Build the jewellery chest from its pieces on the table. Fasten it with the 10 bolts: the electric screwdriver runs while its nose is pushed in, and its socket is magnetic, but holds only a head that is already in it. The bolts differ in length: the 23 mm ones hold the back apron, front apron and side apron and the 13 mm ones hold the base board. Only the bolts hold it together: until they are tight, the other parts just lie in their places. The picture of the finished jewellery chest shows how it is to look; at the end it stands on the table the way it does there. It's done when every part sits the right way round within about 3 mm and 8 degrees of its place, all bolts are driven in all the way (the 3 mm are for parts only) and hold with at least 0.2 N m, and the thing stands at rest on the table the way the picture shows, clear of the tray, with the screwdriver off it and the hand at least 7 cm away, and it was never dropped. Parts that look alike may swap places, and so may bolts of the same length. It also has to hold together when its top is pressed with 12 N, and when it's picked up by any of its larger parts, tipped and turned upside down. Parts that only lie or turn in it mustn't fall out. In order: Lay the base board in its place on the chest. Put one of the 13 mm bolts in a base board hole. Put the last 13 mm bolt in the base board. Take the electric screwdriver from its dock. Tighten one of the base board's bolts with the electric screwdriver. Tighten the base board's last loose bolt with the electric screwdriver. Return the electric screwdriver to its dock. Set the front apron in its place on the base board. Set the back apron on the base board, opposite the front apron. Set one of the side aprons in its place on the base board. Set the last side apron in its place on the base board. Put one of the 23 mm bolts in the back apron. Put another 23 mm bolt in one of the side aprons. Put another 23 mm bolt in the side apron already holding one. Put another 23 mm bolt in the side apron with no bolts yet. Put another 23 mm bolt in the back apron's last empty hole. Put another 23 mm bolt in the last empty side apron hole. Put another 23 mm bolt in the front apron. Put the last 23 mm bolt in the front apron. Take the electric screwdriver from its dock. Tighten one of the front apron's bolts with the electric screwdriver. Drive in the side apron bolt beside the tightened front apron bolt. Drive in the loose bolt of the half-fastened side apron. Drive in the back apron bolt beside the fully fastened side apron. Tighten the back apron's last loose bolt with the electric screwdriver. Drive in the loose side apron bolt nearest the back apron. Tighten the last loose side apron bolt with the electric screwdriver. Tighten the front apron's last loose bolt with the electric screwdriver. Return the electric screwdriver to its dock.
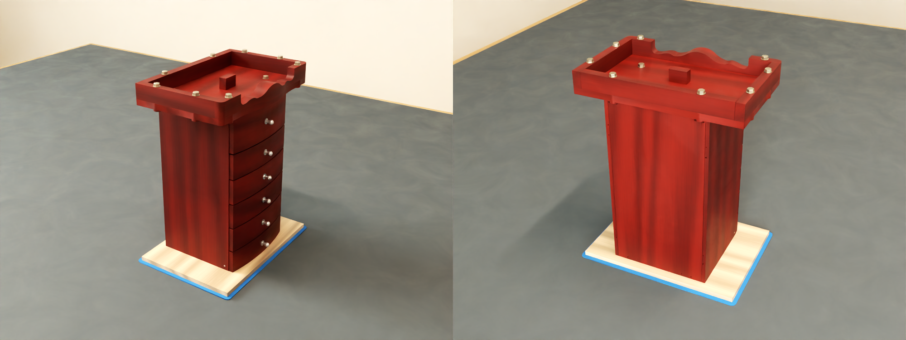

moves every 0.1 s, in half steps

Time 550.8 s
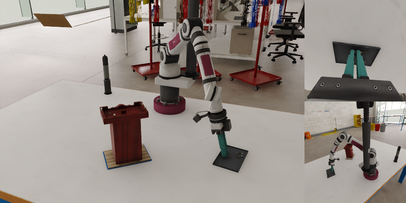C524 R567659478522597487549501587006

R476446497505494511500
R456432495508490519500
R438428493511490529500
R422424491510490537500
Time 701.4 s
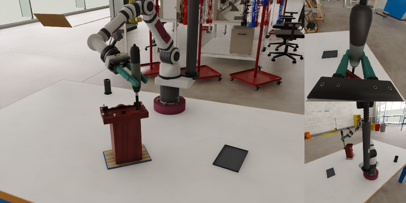C524 R488581469567540438431501427031

R500512502
R500512502
R500514500
hold
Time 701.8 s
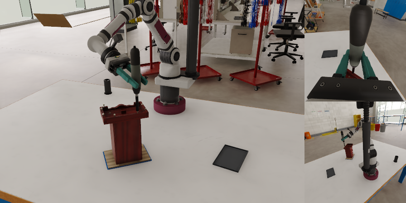C524 R488582469567540437431501427031

hold
hold
hold
R500508500
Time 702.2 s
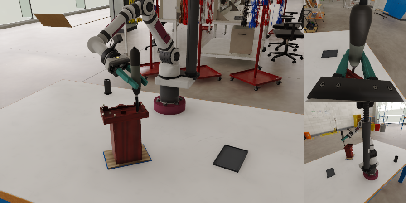C524 R488583469567540437431501427031

R500510500
hold
R502510500
hold
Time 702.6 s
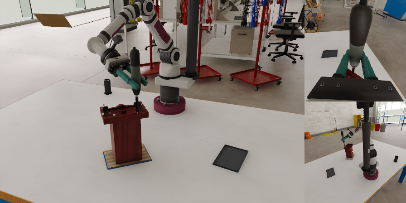C524 R488583469567540437431501427031

hold
hold
R500510500
hold
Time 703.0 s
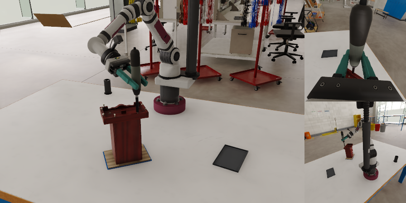C524 R488583469567540437431501427031

hold
hold
R502510498
hold
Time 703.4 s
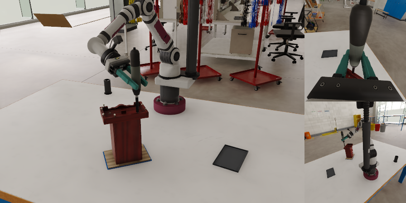C524 R488583469567540437431501427031

R502510500
R500510500
hold
hold
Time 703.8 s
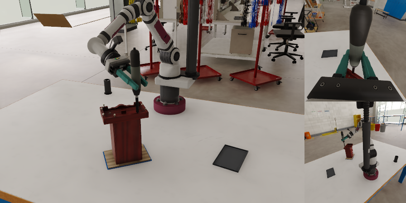C524 R488583469567540437431501427031

hold
hold
hold
R502510500
